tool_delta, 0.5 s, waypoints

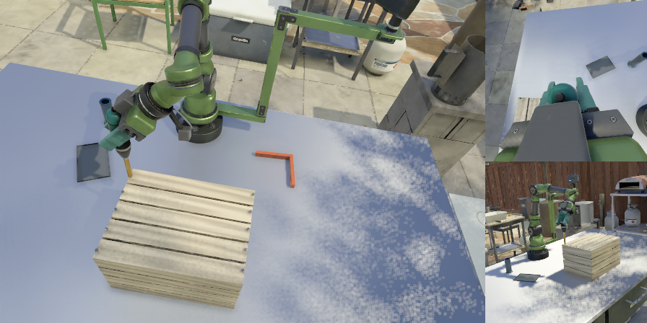R -214 502 454, -70 71 -3, -4 0 100, 39. Camera 840, 9 77 63, 99 -12 0

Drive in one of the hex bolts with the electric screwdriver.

R497500503500500500490
